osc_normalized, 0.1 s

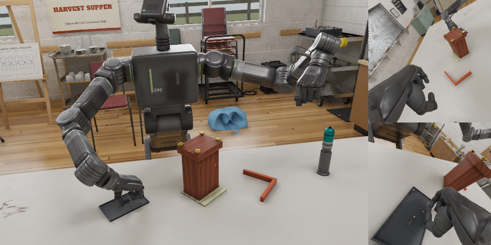R 514 -173 23, -4 6 -100, -52 85 7, 5, tips 17 33 106, 18 61 108, 7 43 75, -10 40 66, -21 39 60. L 456 440 290, 4 -3 -100, -65 76 -5, 15, tips 17 -25 106, 17 -68 108, 7 -44 74, -10 -40 66, -21 -39 60. Base. Camera 1331 -71 654, -91 10 -40, 13 99 -5

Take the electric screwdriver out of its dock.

[0.000, 0.000, 0.000, 0.000, 0.000, 0.000, 0.91, 0.000, 0.000, 0.000, 0.000, 0.000, 0.000, 0.000, 0.000, 0.000, 0.000, 0.000, 0.000, 0.000, 0.000, 0.000, -0.005, 0.141, -0.019, 0.000, 0.000, 0.000, 0.68, 0.000, 0.000, 0.000, 0.000, 0.000, 0.000, 0.000, 0.000, 0.000, 0.000, 0.000, 0.000, 0.000, 0.000, 0.000, 0.000, 0.000, 0.000]
